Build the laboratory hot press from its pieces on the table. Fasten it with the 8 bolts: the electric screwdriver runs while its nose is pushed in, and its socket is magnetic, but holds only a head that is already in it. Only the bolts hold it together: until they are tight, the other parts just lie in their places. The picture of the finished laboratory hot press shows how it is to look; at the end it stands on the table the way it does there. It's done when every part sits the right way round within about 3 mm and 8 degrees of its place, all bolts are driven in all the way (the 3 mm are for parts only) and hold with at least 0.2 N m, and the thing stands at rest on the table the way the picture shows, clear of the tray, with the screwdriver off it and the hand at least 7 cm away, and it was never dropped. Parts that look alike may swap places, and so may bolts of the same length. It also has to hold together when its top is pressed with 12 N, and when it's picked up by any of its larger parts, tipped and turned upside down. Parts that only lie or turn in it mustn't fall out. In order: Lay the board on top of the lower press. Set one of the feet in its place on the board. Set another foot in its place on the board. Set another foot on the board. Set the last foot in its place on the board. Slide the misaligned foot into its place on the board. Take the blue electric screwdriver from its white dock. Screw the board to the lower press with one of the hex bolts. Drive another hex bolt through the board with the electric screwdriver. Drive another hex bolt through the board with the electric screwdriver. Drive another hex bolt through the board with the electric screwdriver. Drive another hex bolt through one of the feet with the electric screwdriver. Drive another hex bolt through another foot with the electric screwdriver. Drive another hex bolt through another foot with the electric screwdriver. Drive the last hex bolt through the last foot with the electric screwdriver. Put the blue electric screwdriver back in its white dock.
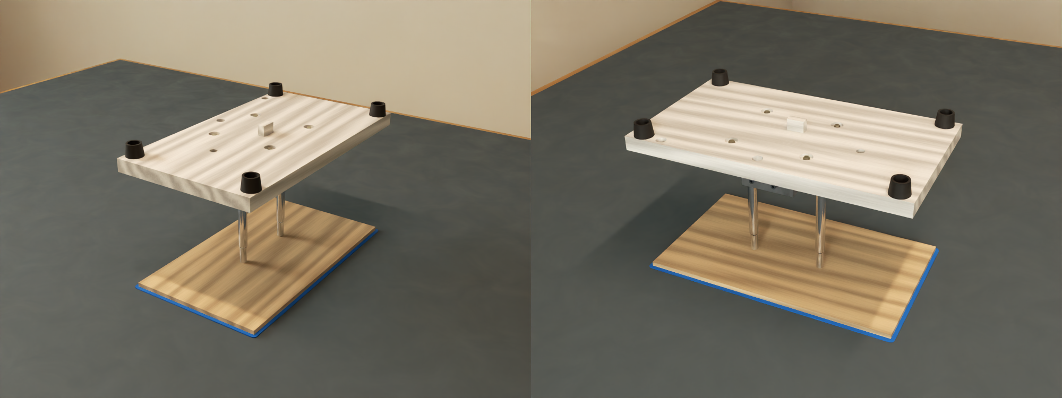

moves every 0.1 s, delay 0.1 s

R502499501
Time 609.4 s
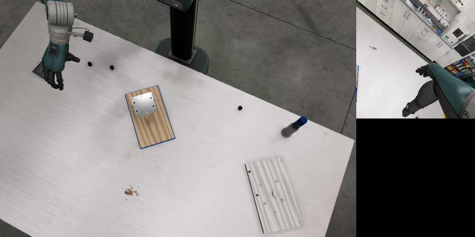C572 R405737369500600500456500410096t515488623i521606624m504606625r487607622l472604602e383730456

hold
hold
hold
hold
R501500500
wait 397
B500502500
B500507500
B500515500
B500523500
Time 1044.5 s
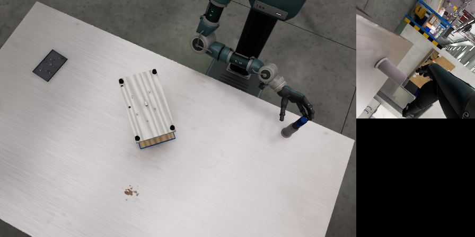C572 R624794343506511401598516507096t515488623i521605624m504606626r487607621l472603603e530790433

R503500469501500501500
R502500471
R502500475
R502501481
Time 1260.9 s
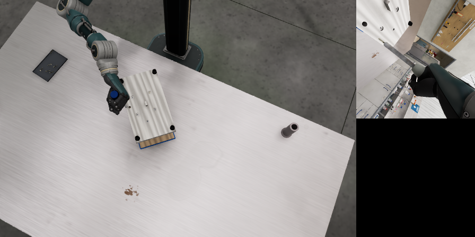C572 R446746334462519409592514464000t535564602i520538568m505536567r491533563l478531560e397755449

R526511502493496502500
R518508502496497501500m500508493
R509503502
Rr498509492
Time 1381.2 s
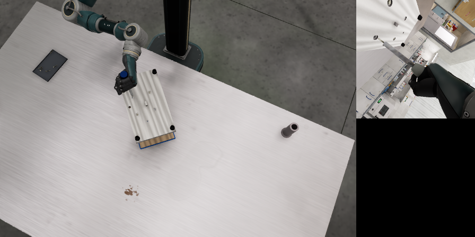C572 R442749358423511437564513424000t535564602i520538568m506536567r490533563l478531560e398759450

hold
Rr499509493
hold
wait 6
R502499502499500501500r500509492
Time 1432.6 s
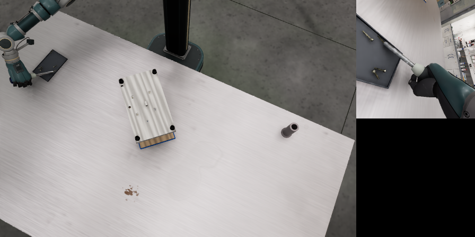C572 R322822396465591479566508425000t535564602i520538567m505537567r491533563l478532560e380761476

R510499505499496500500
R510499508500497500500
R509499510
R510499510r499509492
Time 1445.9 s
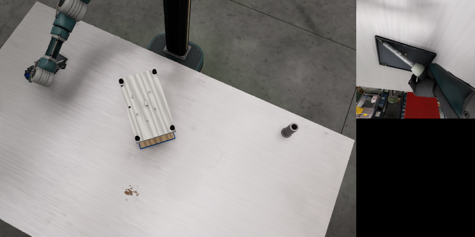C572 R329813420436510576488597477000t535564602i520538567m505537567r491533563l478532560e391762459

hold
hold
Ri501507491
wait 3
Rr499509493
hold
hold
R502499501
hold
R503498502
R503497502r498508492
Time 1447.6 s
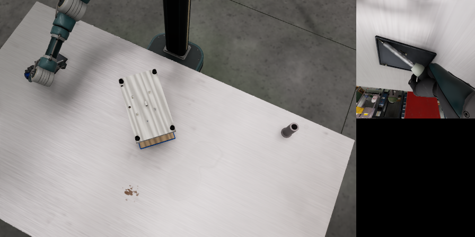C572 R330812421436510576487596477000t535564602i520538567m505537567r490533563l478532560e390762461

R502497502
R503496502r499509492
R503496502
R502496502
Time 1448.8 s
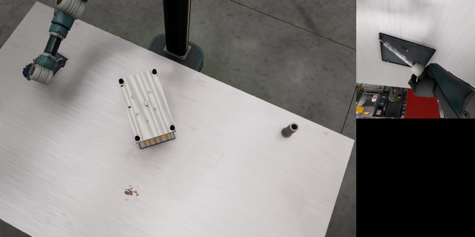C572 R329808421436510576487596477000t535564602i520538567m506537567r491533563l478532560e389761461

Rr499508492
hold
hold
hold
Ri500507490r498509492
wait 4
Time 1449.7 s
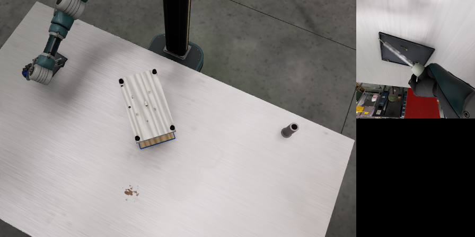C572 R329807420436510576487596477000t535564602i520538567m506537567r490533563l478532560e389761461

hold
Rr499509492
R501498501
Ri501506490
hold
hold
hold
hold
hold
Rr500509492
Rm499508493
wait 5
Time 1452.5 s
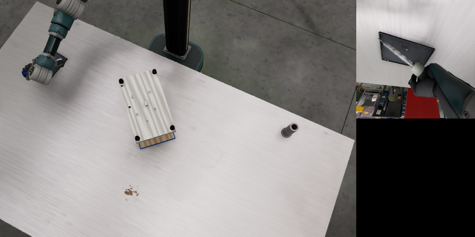C572 R329807420436510576487596477000t535564602i520538567m505537567r490533563l478532560e389761461

hold
hold
hold
hold
Rr500509492
Rm500508493
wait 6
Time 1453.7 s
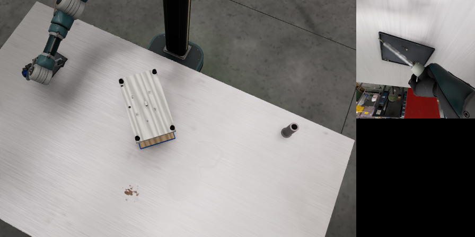C572 R329807420436510576487596477000t535564602i520538567m505537567r491533563l478532560e389761461

Rr499508492
Ri501506490
hold
hold
hold
Rr498509492
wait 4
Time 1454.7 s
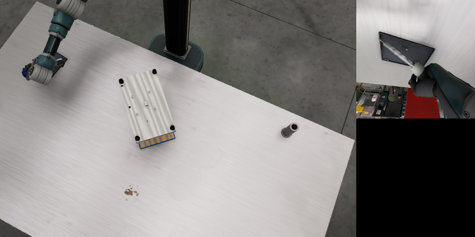C572 R329807420436510576487596477000t535564602i520538567m505537567r490533563l478532560e389761461

hold
Rr499509492
hold
hold
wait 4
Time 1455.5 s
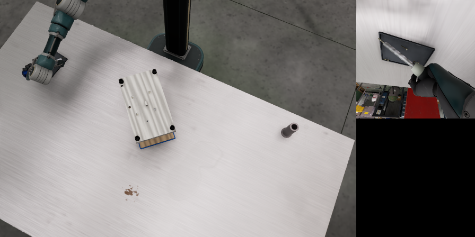C572 R329807420436510576487596477000t535564602i520538567m505537567r490533563l478532560e389761461

Ri500507490
Rr500509493
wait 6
Rr499508492
hold
hold
hold
hold
Rr498509492
hold
hold
hold
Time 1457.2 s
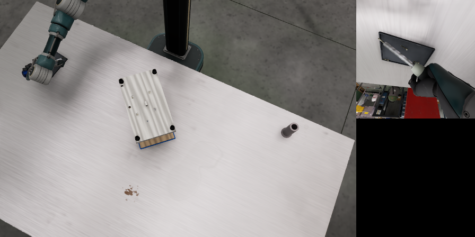C572 R329807420436510576487596477000t535564602i520538567m505537567r490533563l478532560e389761461

Rl499510489
hold
Rr499509492
hold
Ri501506490
hold
hold
hold
Rr500509492
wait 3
Rl500510488
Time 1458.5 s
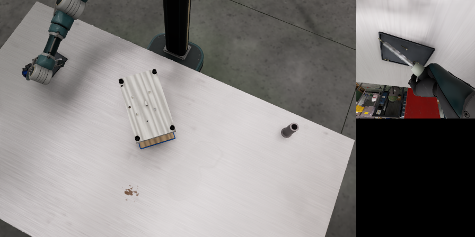C572 R329807420436510576487596477000t535564602i520538567m505537567r491533563l478532560e389761461

hold
Rr499509492
hold
hold
hold
hold
Rr498509492
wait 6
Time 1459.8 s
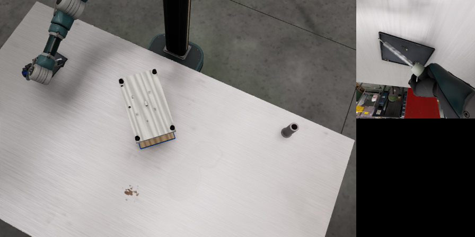C572 R329807420436510576487596477000t535564602i520538567m505537567r490533563l478532560e389761461

hold
Ri500507490
Rr499509492
Rl500510489
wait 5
R502494498499499500500r500509492
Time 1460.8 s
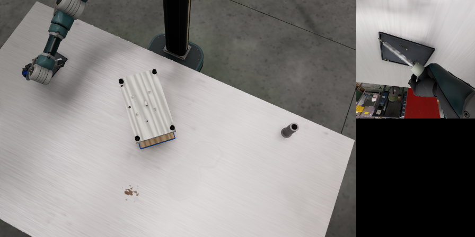C572 R329807420436510576487596477000t535564602i520538567m505537567r490533563l478532560e389761461

R502488494498499501500
R506482486497497502500
R513480477495494503500
R520480467493491504500
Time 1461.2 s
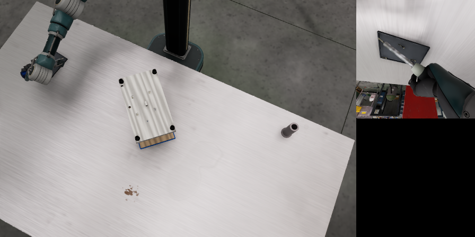C572 R331802415432511573485595472000t535564602i520538567m505537567r491533563l478532560e389760461

R524480461491489505500
R528480458490487505500l499510489
R532479458490487505500r499509493
R535478459490488504500m500507492
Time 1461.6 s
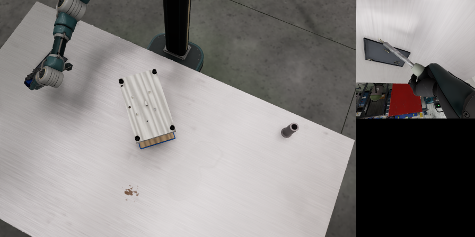C572 R341794397420514558484589458000t535564602i520538567m505537567r491533563l478532560e392760457

R536477460490488504500
R537476463490488504500r498508492
R538474466489488504500
R540474468489488503500e507495490
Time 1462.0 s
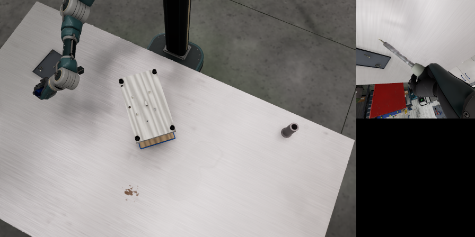C572 R356785380410516541488581443000t535564602i520538567m506536567r490533563l478532560e396760452

R539475470490488502500m500508493
R540475471490488502500
R541475472490488502500i501506490
R543474473489488501500
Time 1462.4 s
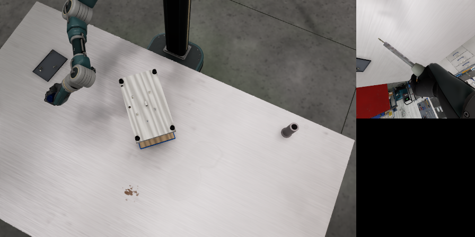C572 R372775366404517523496571430000t535564602i520538567m506536567r490533563l478532560e400758448

R544473474489488501500
R544472477490489501500
R545471479490489500500r500509492l500510488
R546470481490488500500
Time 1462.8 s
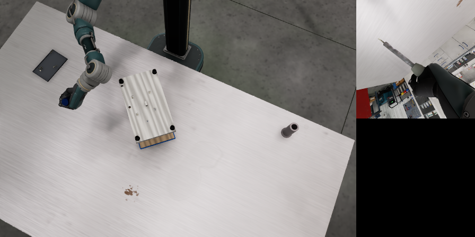C572 R390764355402518504508560421000t535564602i520538567m506536567r490533563l478532560e405757444

R547470484490488500500
R548471486490488500500
R549472487490489499500
R550472488490489499500
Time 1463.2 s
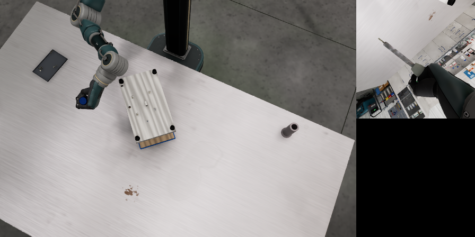C572 R409752348403517485522548415000t535564602i520538567m506536567r491533563l478531560e410755439

R551471490490488499500
R551472493490488498500e513493491
R551476495490488498500
R553484498490487498500m499508494r498509493
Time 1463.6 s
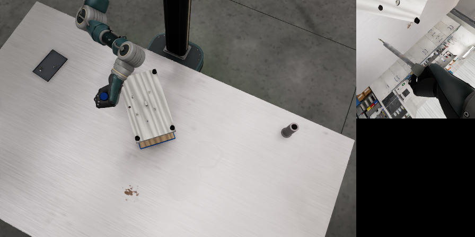C572 R430741343407515466537535414000t535564602i520538567m506536567r491533563l478531559e416753435

R553495500490487497500e506498496
R551506504490487497500e502499499
R548514506490488497500e499499500
R544518507492489497500l500510489
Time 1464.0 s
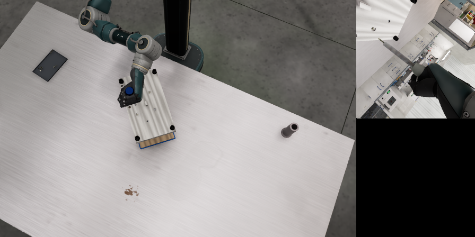C572 R452742343416512448554521418000t535564602i520538567m505537567r490533563l478531560e418753435

R537516507494491498500e501500499
R529513506495493498500i500507490e500497498
R520509505496495498500m500508493
R512505504498497498500r499508492
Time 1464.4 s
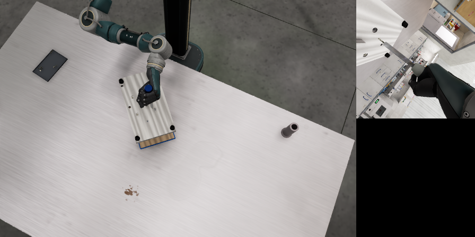C572 R465748345422509438562513423000t535564602i520538567m505537567r490533563l478532560e419753434

R506501503500498499500
hold
hold
Rr500509492
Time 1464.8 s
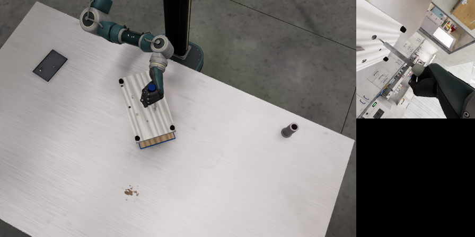C572 R466748345423509437564513424000t535564602i520538567m505537567r490533563l478532560e419754435

Rl499510489
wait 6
Rr499508492
hold
Ri501507490
hold
hold
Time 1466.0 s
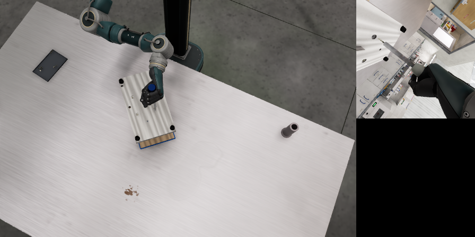C572 R466748345423509437564513424000t535564602i520538567m505537567r491533562l478532560e419754435

hold
Rr498509492
Rm500508493l500510489
hold
hold
hold
Rr499509493
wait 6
Rr500508492
hold
hold
hold
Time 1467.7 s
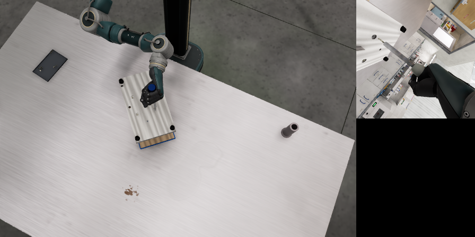C572 R466748345423509437564513424000t535564602i520538567m506537567r491533563l478532560e419754435

hold
hold
hold
hold
Rr499509492
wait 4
Ri500507491r498508492
hold
hold
hold
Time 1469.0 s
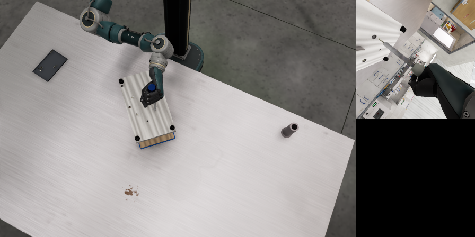C572 R466748345423509437564513424000t535564602i520538567m506537567r490533562l478532560e419754435

Rm500507493
hold
hold
Rr499509493
hold
Ri501507490
hold
hold
hold
Rr500509492
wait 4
Rl499510488
Rr499508492
Rm500508493
hold
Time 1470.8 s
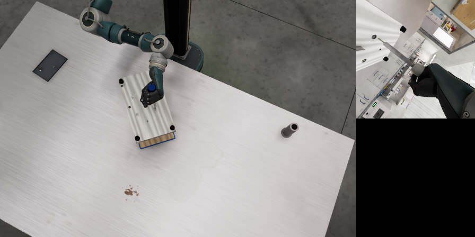C572 R466748345423509437564513424000t535564602i520538567m506537567r491533562l478531559e419754435

hold
hold
Rr498509492
hold
hold
Rm499508493
hold
hold
Rr499509493l500510489
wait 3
R500500501
R499501500
R498503500
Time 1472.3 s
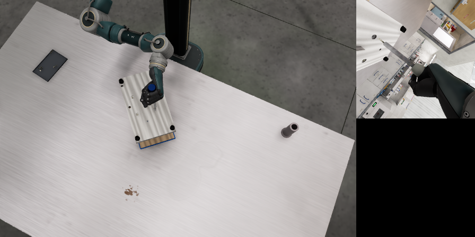C572 R466749345423509437564513424000t535564602i520538567m505537567r490533563l478532560e419754435

R498504500m500508494
R499505501
R500505501r500508492
R500504501
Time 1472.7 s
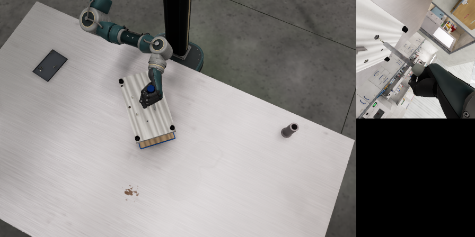C572 R465751345423509437564513424000t535564602i520538567m505537567r490533563l478532560e419755436

R500503500
hold
R500501501m500508493
hold
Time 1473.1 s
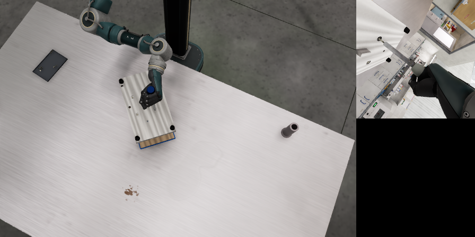C572 R465752345423510437564513424000t535564602i520538567m505537567r491533563l478532560e419755436

R501499501
R501499501
Rr499509492
hold
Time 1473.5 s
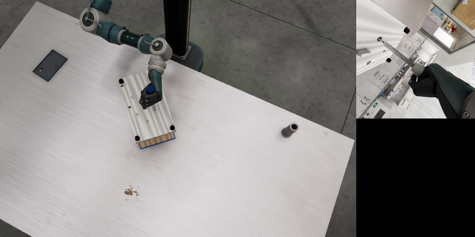C572 R465752345423510437564513424000t535564602i520538567m506537567r491533563l478532560e419755436

hold
hold
hold
Rr498508492
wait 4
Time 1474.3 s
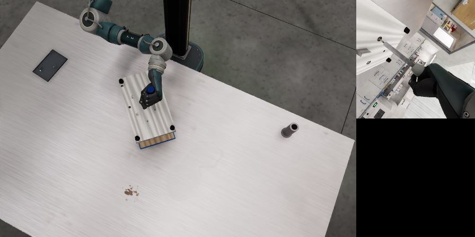C572 R465752345423510437564513424000t535564602i520538567m506537567r490533562l478532560e419755436

hold
hold
hold
Rr499509493
hold
hold
hold
hold
Rm500507493
Rr500509492
hold
hold
hold
hold
hold
Rr499508492
hold
Ri500507490
hold
Rr498509492
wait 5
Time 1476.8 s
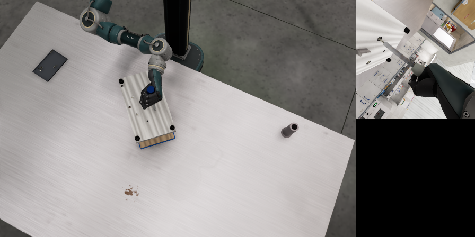C572 R465752345423509437564513424000t535564602i520538567m505537567r490533563l478532560e419755436

hold
Rm499508493r499509493
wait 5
Rm500508493
Ri501507490
Rr500508492
hold
R501500502
hold
R502501503
hold
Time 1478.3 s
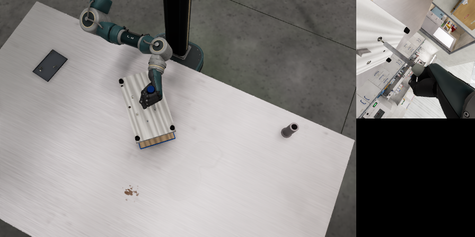C572 R465752345423509437564513424000t535564602i520538567m505537567r491533563l478532560e419756436

R501501502501500500500
R499500501
R499500500r499509492
R499500499
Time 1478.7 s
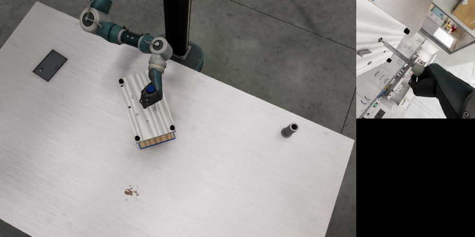C572 R465752345423510437564513424000t535564602i520538567m505537567r491533563l478532560e418756436

R501498499
R502498499
R503499500m500508494
R503500502
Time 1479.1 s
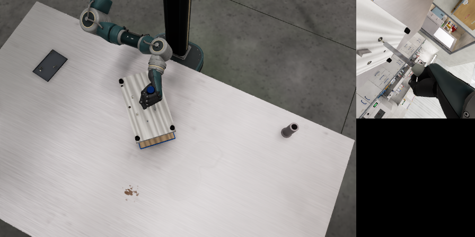C572 R465752344423510437564513424000t535564602i520538567m505537567r491533563l478532560e419755436

R502500503r498508492
R501500503
R500500503
R500501502
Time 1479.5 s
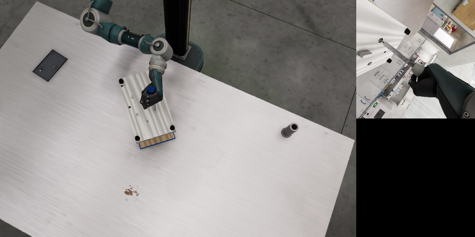C572 R465752345423510437564513424000t535564602i520538567m505537567r490533562l478532560e419756436

R500501501
R500501500m500508493
Rr499509493
hold
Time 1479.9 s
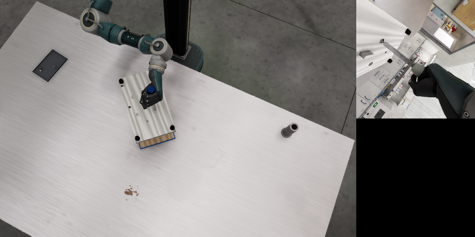C572 R465753345423510437564513424000t535564602i520538567m506537567r490533562l478532560e419756436

hold
hold
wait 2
Re524541517
hold
